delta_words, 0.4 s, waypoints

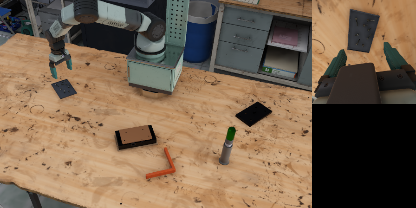R -477 1043 1439, 0 100 0, 58 0 81, 94. Camera 1161, 2 66 75, 100 -3 0

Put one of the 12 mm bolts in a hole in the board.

R left 1 down 2 near 1 ccw 3 close 6
